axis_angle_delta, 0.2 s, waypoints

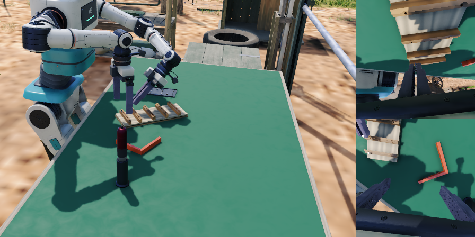R 378 -329 927, 0 0 -100, 57 -82 0, 128. L 376 -109 832, -57 -41 -71, 58 -81 -1, 6. Base. Camera 729 -1654 1598, -9 88 -47, 99 13 6

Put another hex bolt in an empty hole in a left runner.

right position: 0.0 0.0 0.0; rotation: 0.97 0.24 -0.03 0.1
left position: 0.0 0.0 -0.9; rotation: -0.52 0.58 -0.63 1.7; gripper: 0.0
base: 0.0 0.0 0.0
